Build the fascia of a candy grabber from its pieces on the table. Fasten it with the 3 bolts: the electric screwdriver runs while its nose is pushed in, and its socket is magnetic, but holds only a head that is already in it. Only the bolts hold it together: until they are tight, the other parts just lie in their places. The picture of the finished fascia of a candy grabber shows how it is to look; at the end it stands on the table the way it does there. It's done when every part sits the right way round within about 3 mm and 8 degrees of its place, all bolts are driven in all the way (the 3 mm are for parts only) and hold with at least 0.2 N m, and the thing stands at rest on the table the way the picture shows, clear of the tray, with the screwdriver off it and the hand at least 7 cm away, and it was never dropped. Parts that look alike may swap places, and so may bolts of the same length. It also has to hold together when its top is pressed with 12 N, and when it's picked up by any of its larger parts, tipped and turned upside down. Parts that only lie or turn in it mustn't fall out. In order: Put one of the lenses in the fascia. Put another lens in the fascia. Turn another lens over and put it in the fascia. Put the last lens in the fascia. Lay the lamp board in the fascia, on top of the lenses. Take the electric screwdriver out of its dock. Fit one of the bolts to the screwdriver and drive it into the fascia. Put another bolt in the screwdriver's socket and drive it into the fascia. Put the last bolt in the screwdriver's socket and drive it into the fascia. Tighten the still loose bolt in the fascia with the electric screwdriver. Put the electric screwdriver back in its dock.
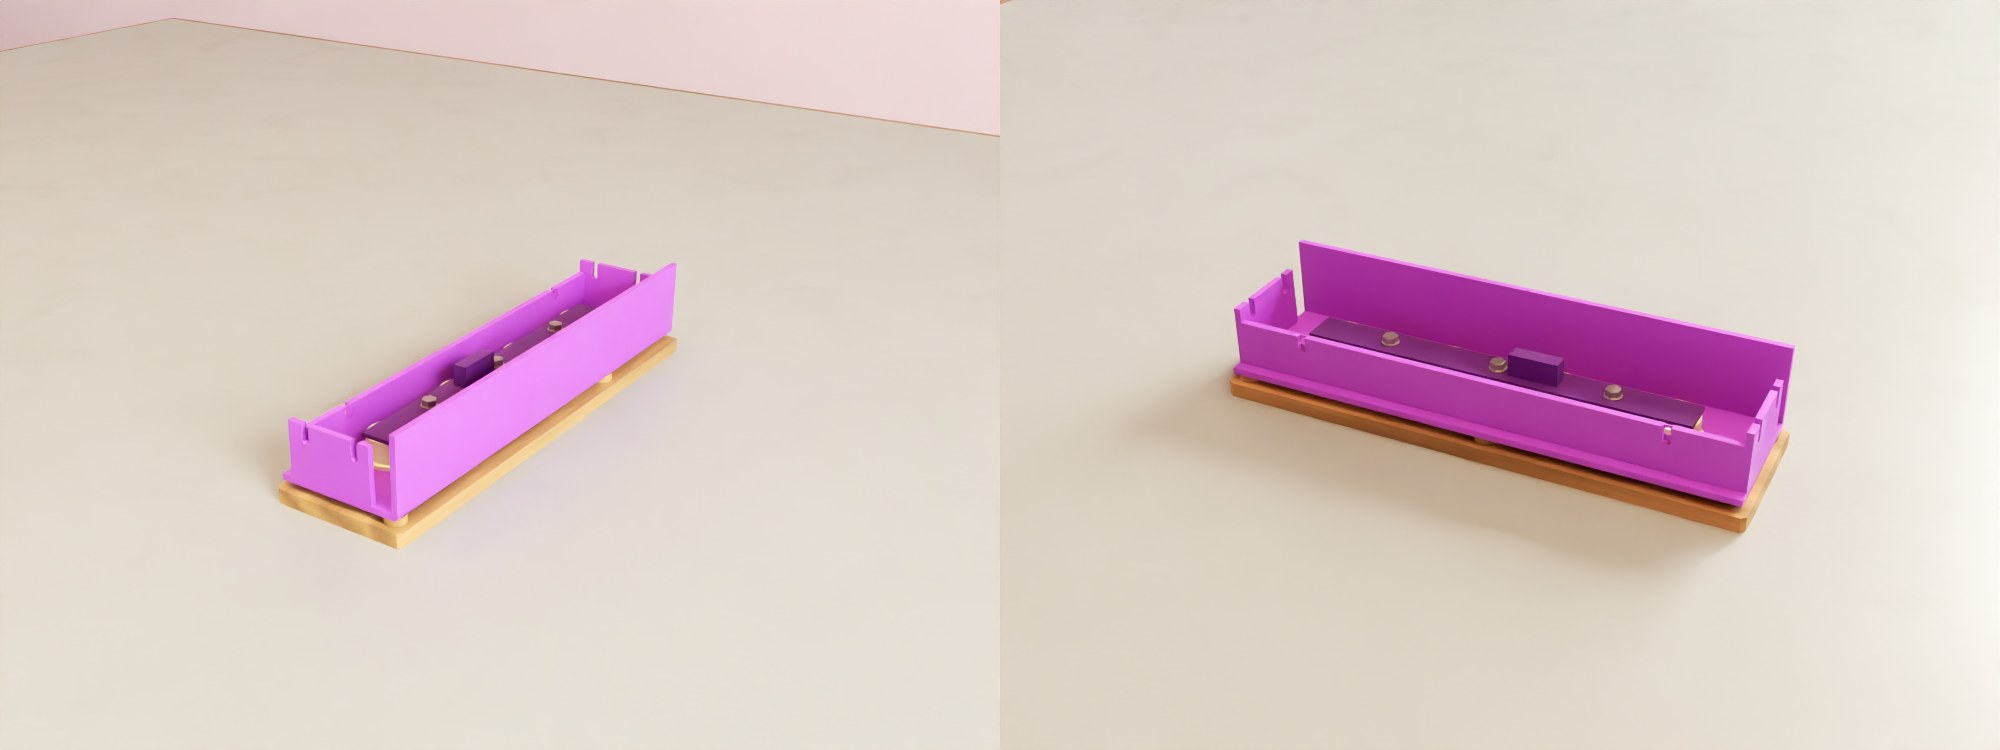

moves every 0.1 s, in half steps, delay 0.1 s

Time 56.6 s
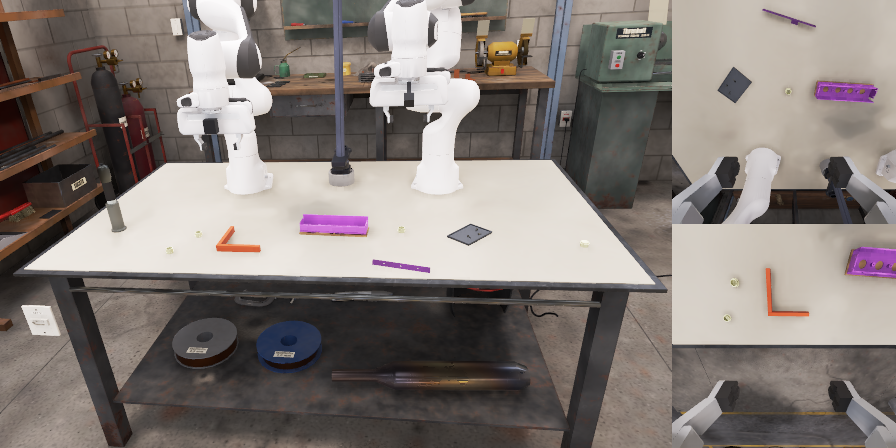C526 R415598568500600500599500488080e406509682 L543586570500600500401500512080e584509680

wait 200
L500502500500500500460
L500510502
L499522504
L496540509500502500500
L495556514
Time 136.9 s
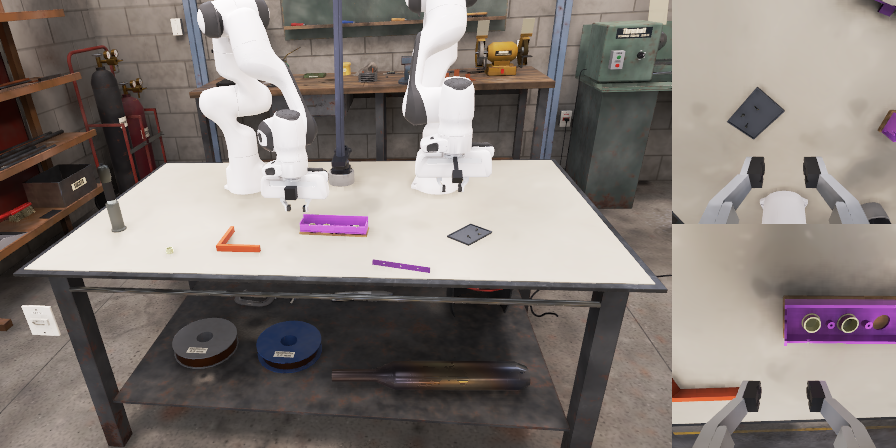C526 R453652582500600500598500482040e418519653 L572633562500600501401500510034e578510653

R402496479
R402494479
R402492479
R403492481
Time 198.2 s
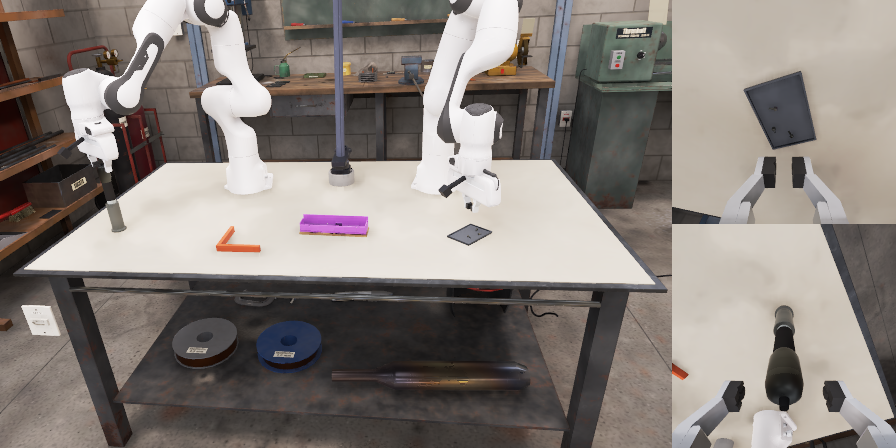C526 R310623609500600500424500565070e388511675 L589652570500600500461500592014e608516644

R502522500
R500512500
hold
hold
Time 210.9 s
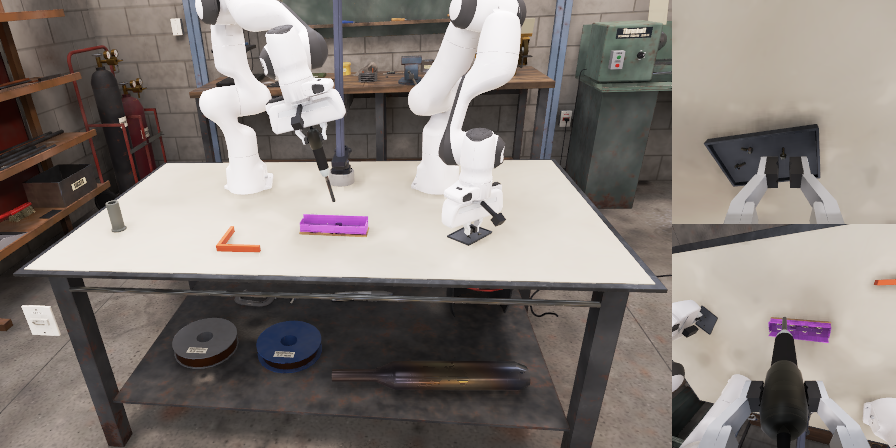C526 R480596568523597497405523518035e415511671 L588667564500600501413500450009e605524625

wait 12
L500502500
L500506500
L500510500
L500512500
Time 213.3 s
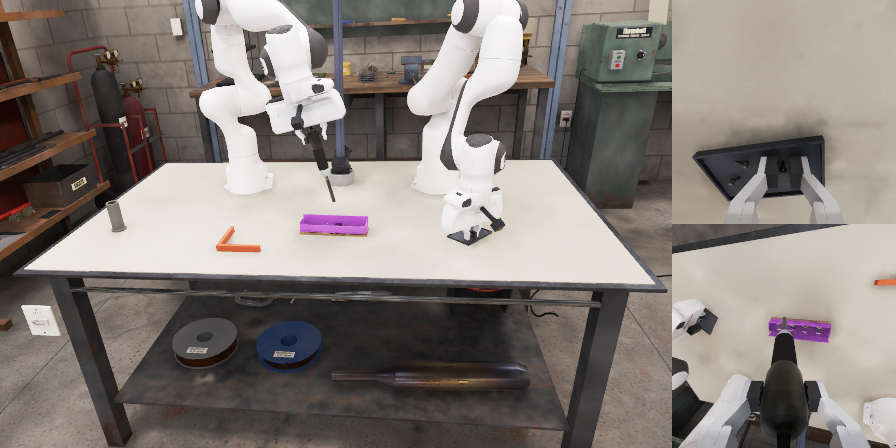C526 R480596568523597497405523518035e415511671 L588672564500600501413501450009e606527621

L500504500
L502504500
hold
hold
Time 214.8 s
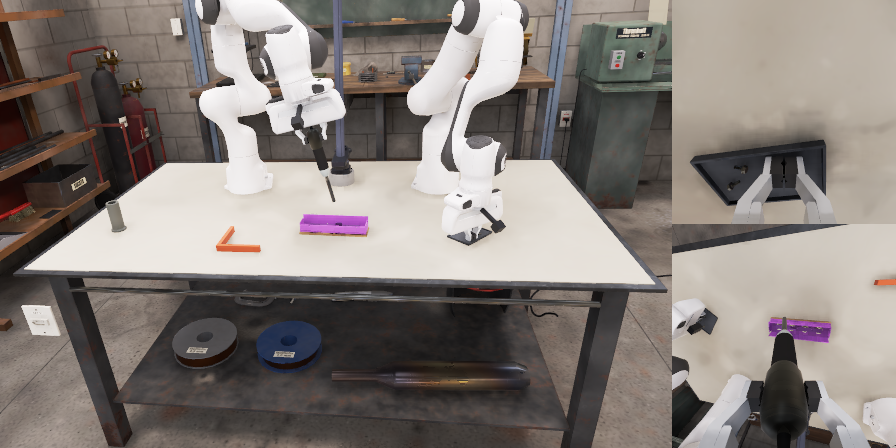C526 R480596568523597497405523518035e415511671 L589672564500600501413500450002e606528621

hold
L500500500500500500507
hold
hold
hold
hold
L500500500500500500507
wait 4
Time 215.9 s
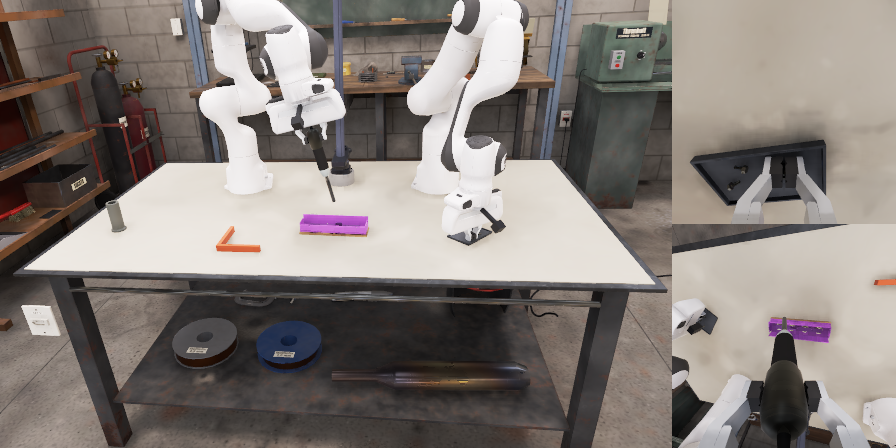C526 R480596568523597497405523518035e415511671 L589672564500600501413500450002e606528621

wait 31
L500500500500500500490
L500492502
L500482502
L498466500
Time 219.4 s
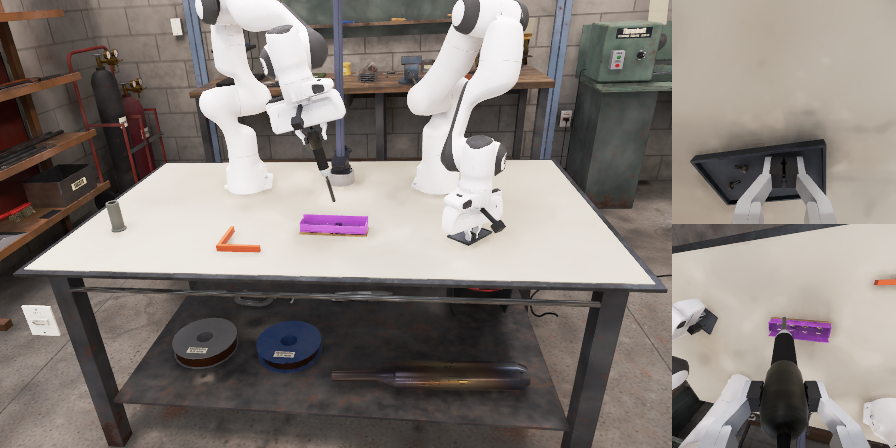C526 R480596568523597497405523518035e415511671 L589671564500600501413500450002e606526622

L494454501500498502500
L488444501501496504500
L484442504503496505500
L482442502504496507500
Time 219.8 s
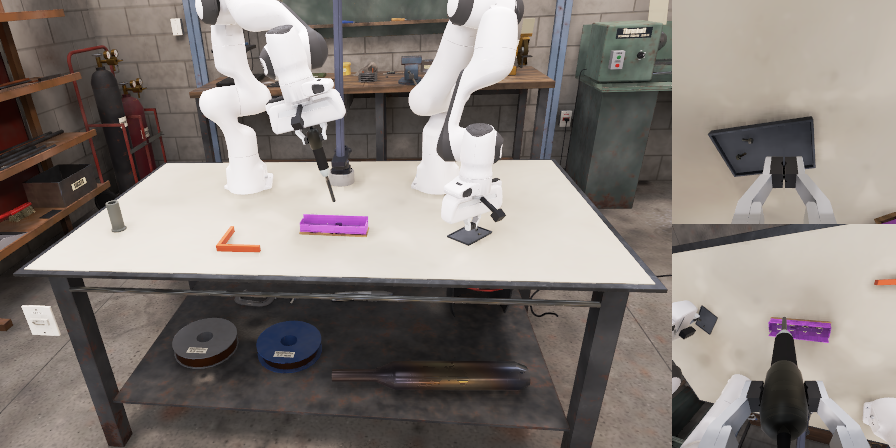C526 R480596568523597497405523519035e415511671 L587661564498600501414499449002e602519632

L478446503504496507500
L476448504504496509500
L475448506506496509500
L475450506506494509500
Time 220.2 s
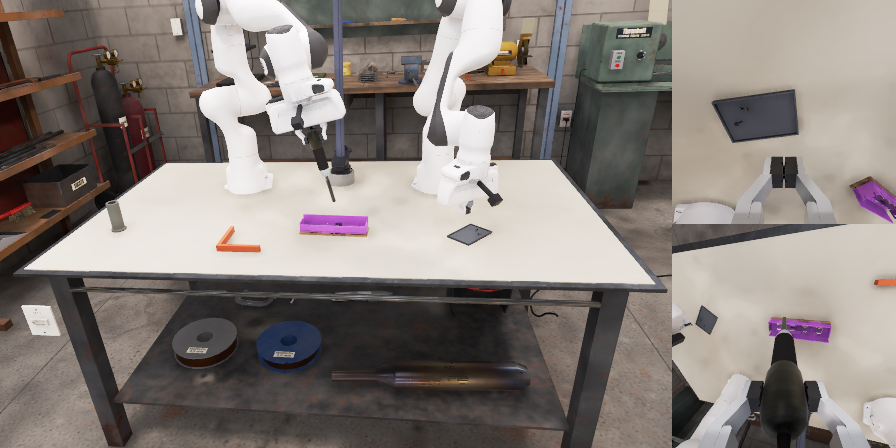C526 R480596568523597497405523518035e415511671 L582649565492600503416495446002e594513642

L473452507506494509500
L471456507507494511500
L468458506507494511500e412494536
L467458506507494513500
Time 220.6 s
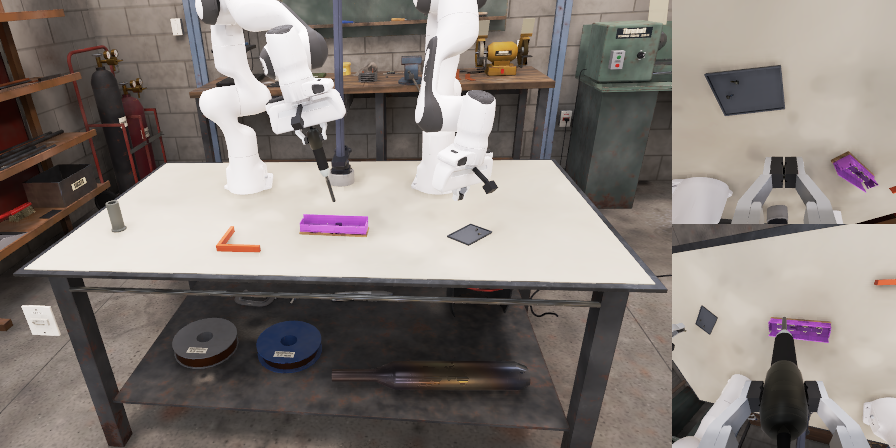C526 R480596568523597497405523518035e415511671 L575639567484598507419491441002e576510650

L465456507507494513500
L461452508508492515500
L455450509510490516500
L447448509511490520500
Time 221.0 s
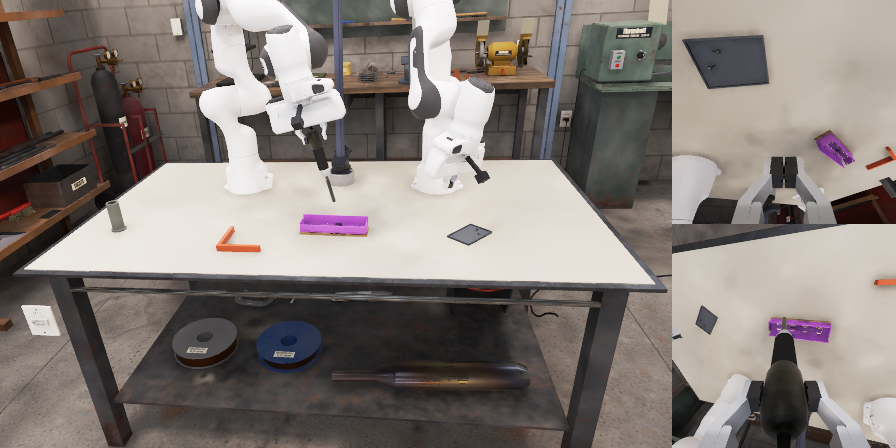C526 R480596568523597497405523518035e415511671 L566629569473596511424486436002e563511658

L440448509512488522500
L433446511515486525500
L424444509517484529500
L415450507520482532500e502498508
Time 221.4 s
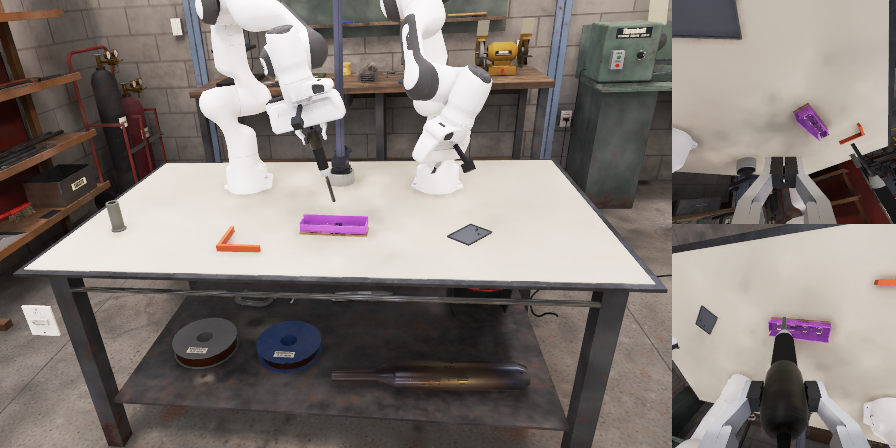C526 R480596568523597497405523518035e415511671 L554619571458590515433481429002e559511665

L408460504523480535500
L406474503524480537500
L405488499524478537500
L409504498526478537500
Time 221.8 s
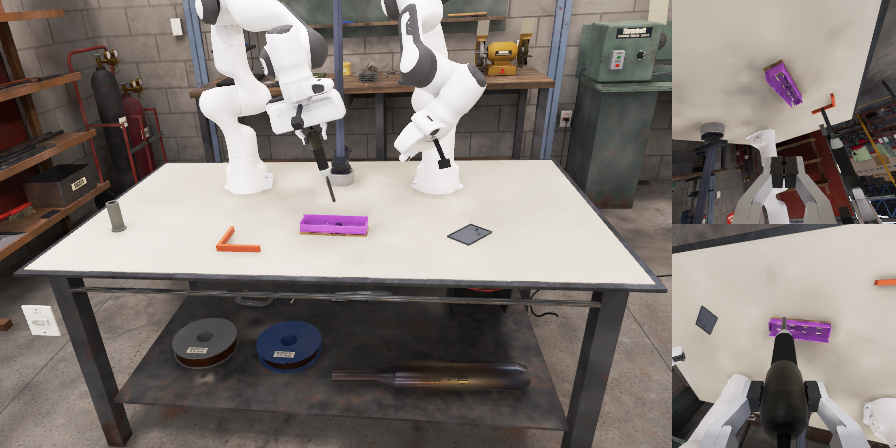C526 R480596568523597497405523518035e415511671 L534612572435573521449479417002e564510662

L417518498525478535500
L429532495523480533500
L436542491522480530500
L444552489521482526500e609536390
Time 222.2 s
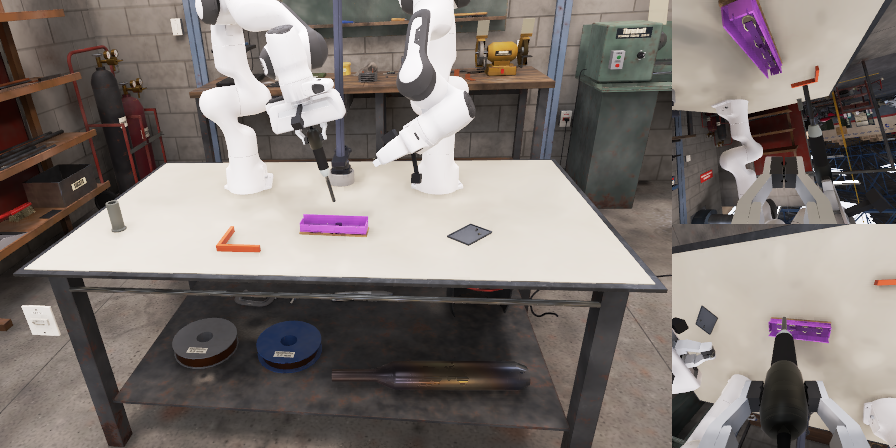C526 R480596568523597497405523518035e415511671 L517616571417551521467484407002e581511645

L450560488518484522500
L458568488516484521500
L465574490516486516500
L468578489516488515500
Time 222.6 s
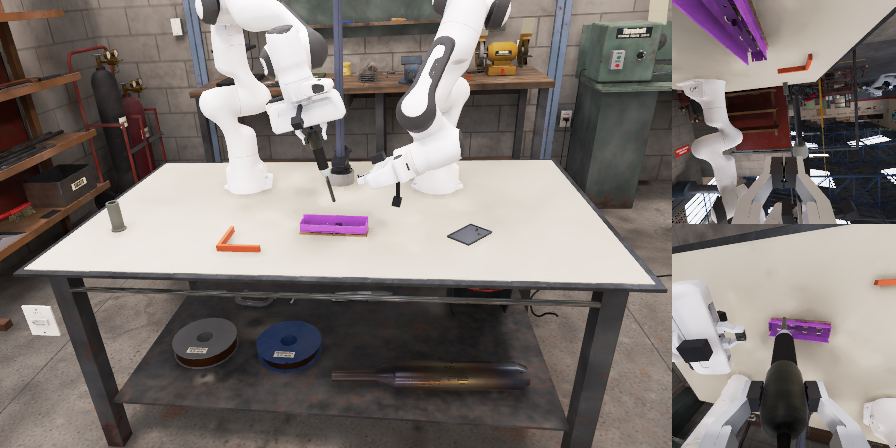C526 R480596568523597497405523518035e415511671 L507629568407534517479492402002e599525622

L468578489513490511500
L466570494510492508500
L463554499508494506500
L461536501505496503500
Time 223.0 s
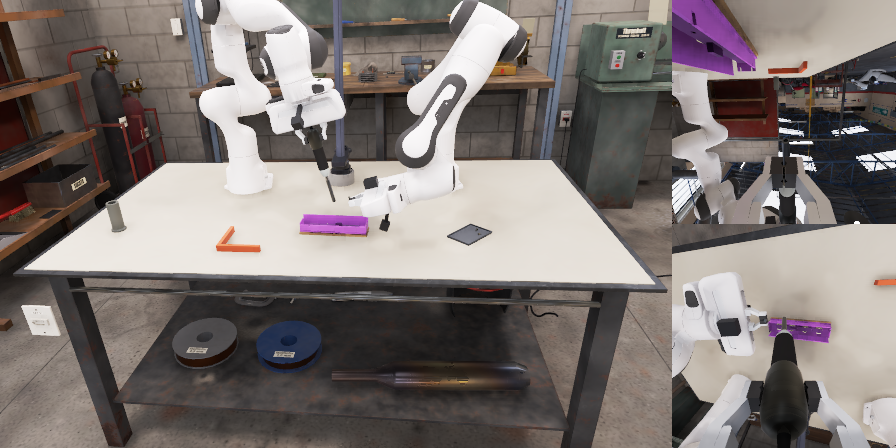C526 R480596568523597497405523518035e415511671 L499643566404524514486499401002e602540607

L464520505
L472510505
L482506502
L490502500500498500500
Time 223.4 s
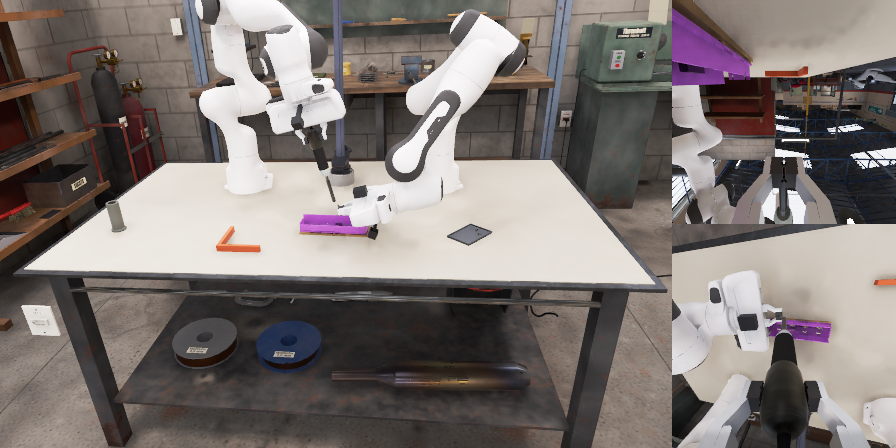C526 R480596568523597497405523518035e415511671 L492646567403523513487500401002e600544603

hold
hold
hold
hold
hold
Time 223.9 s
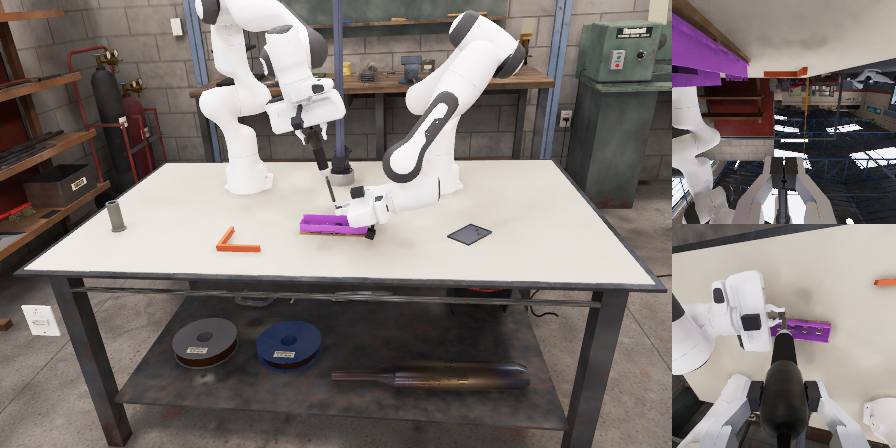C526 R480596568523597497405523518035e415511671 L491646567403523512488500401002e600544603

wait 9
R500502498
R501506498
R501510498
R502510500
R500508500
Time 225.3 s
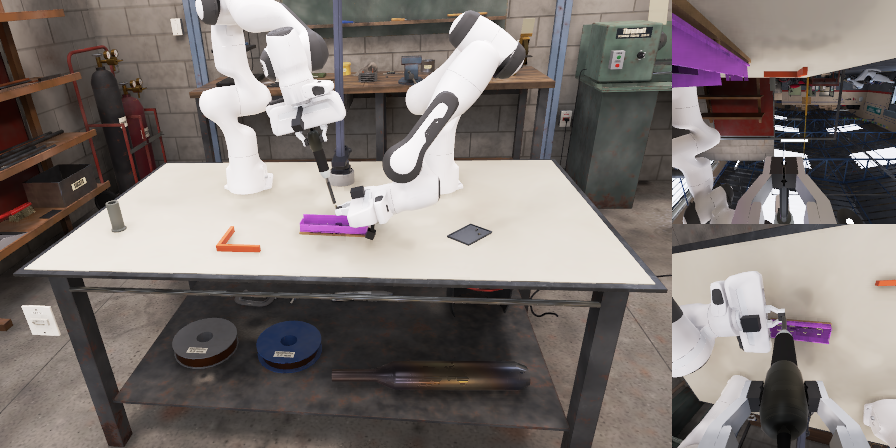C526 R480597568523597497405523519035e415512670 L491646567403523512488500401002e600544603

R500506500
R500504500
R500504500
R502502500
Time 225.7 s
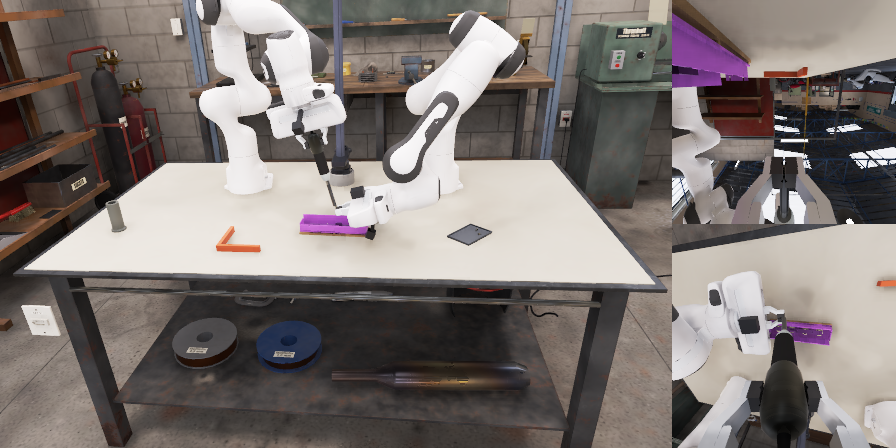C526 R480599568523597497405524518035e415512670 L492647567403523512488500401002e600544603

hold
R504500499
R506500499
R512500499501500504500
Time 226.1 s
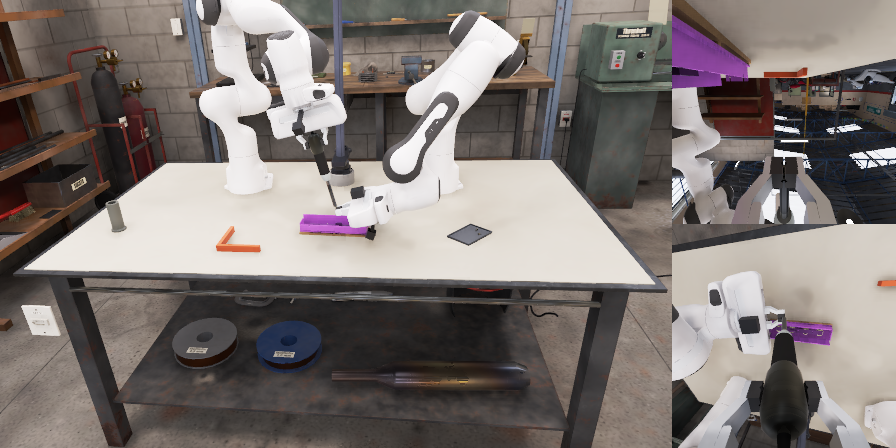C526 R481599568523597497405524518035e416512669 L491647567403523512488500401002e600544603

R520498497500500510500
R528496497502500516500
R535496493501500520500
R535500493501500520500
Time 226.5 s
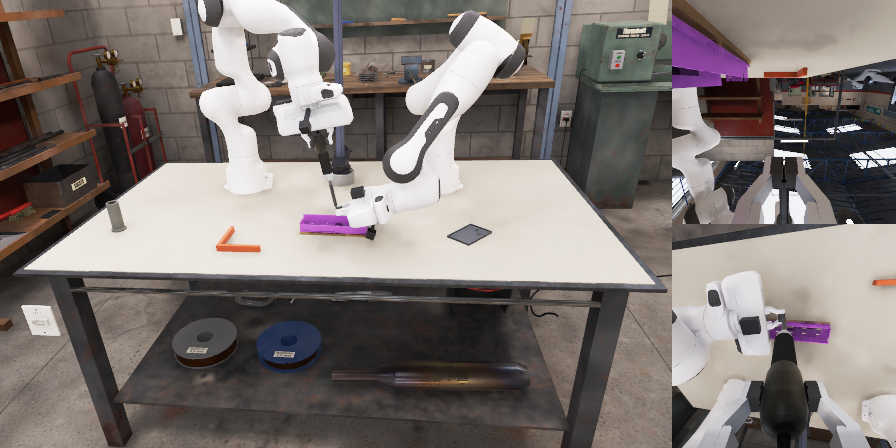C526 R485598567513599499403513519035e419514665 L491647567403523512488500401002e600544603

R531502492502500518500
R519506493500500510500
R512512497499500504500
R502512500498500500500
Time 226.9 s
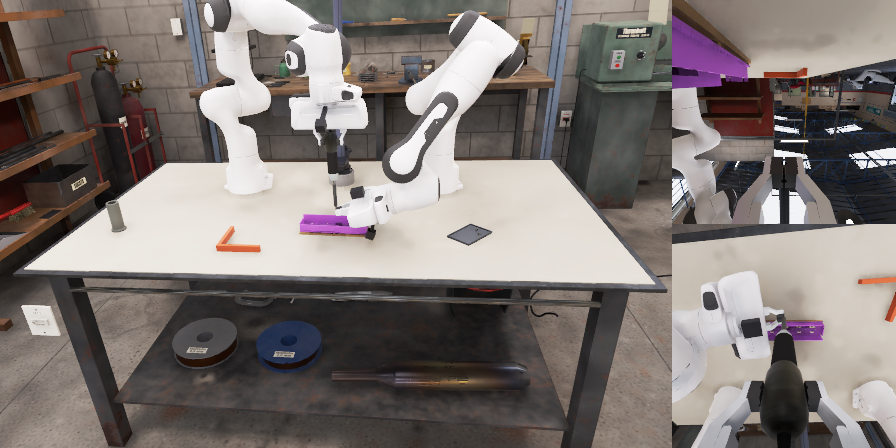C526 R491598566501600501402501519035e424517660 L492647567403523512488500401002e600544603

R498512499
R490510500497500495500
R482512500497500488500
R478508501496500484500
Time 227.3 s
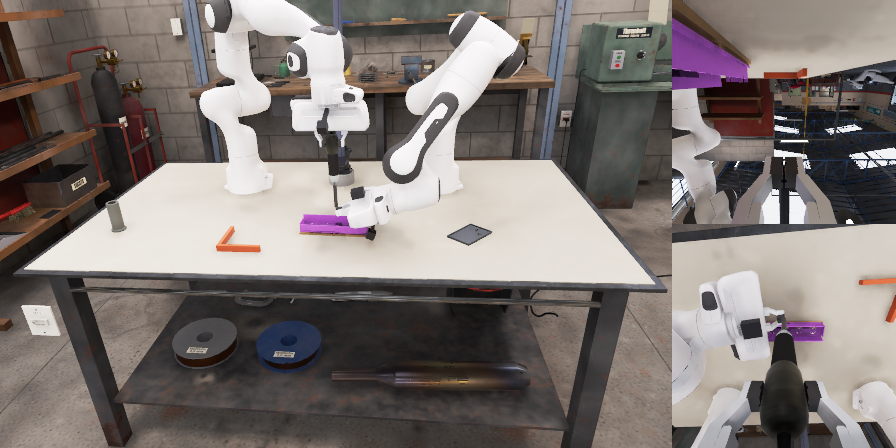C526 R490599566503600501402503519035e422516661 L491647567403523512488500401002e600544603

R476506502496500483500
R480500503497502486500
R486500501498502492500
R494498501497500497500
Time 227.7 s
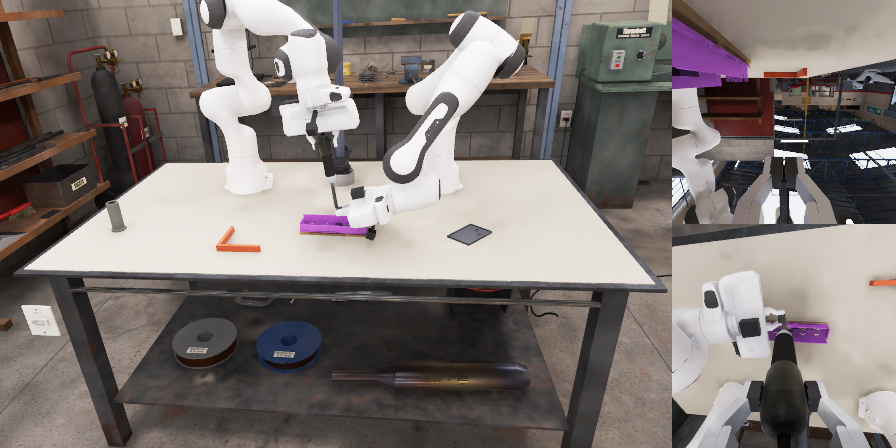C526 R486599567514599499403514519035e419514665 L491647567403523512488500401001e600544603

R496496501 L500498500
R498498499
hold
hold
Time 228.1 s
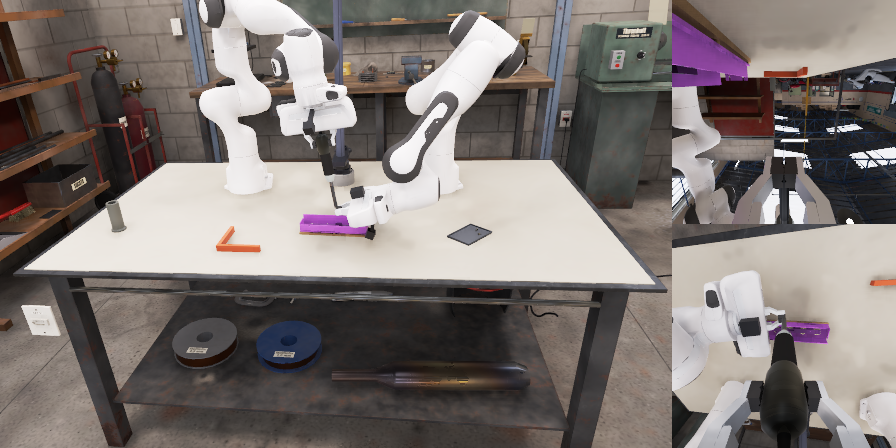C526 R485599567514599499403514519035e419513665 L491646567403523512488500401001e600544603

hold
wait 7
L500500500500500500516
hold
hold
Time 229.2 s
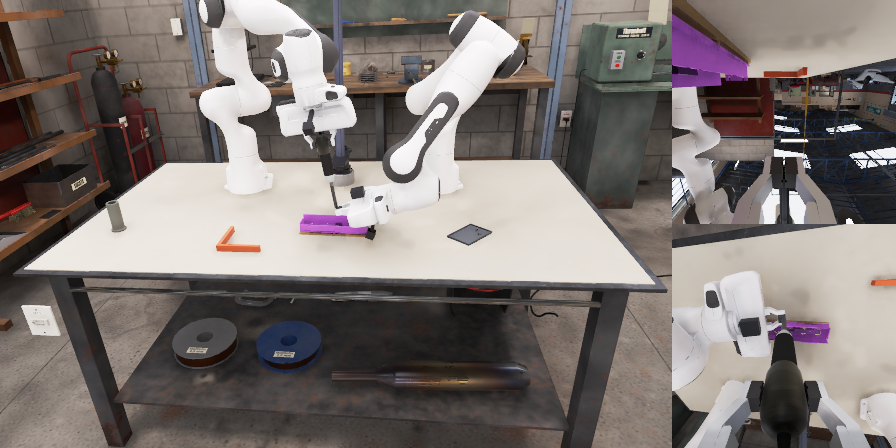C526 R485599567515599499403514519035e419513665 L491647567403523512488500401002e600544603

hold
hold
hold
L502500500
L510500500
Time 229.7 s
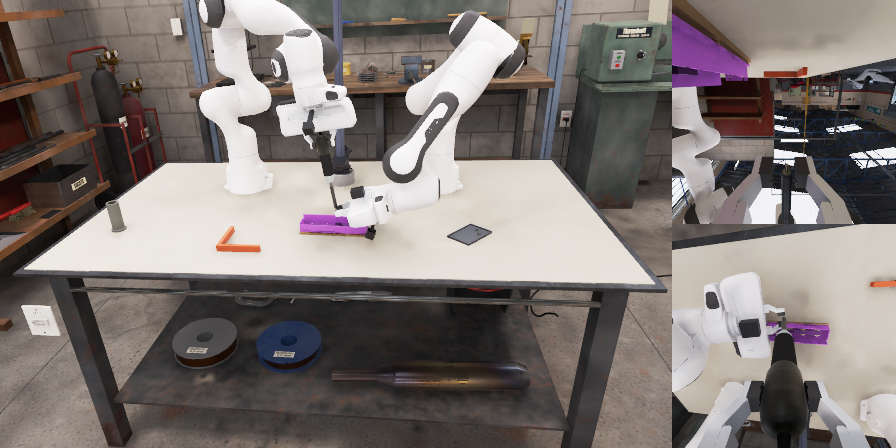C526 R485599567514599498403514519035e419513666 L491647567403523512488500401018e600544603

L522502499
L540502494
L551500491e526492514
L548498492
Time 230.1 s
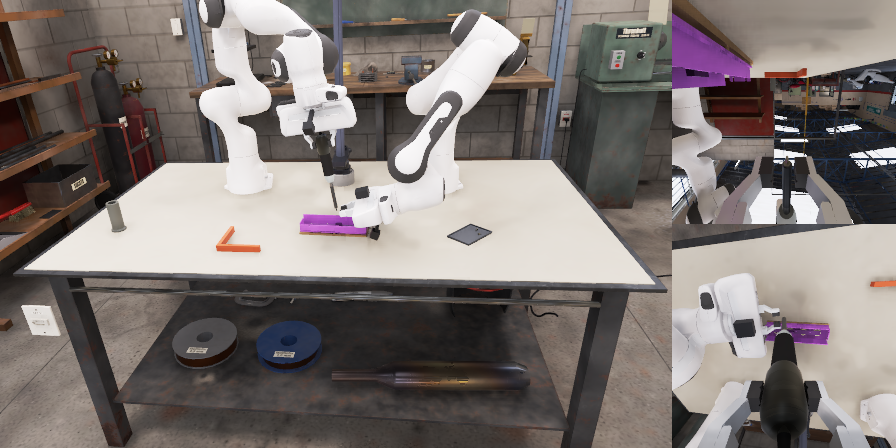C526 R485599567514599498403514519035e419513666 L498647566403523512488500401018e604542605

L533500498
L516500500
hold
hold
